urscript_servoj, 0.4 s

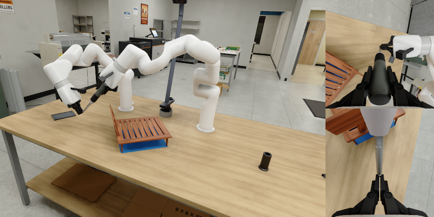R joints 109 -54 -97 105 -25 72 -87, 563 -301 182, -13 48 -87, 97 25 0, 2. L joints 4 19 44 98 12 34 42, 524 -154 324, 18 -61 -77, 7 -77 63, 31. Camera 1315 540 646, -85 -37 -38, -42 91 5
servoj([1.9030, -0.9419, -1.6976, 1.8265, -0.4357, 1.2492, -1.5137]) # right
rq_move(250) # right
servoj([0.0648, 0.3379, 0.7668, 1.7068, 0.2029, 0.5938, 0.7263]) # left
rq_move(165) # left

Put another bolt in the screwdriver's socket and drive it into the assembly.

servoj([1.9029, -0.9386, -1.6919, 1.8315, -0.4325, 1.2477, -1.5071]) # right
rq_move(255) # right
servoj([0.0610, 0.3361, 0.7701, 1.7088, 0.2081, 0.5911, 0.7220]) # left
rq_move(255) # left
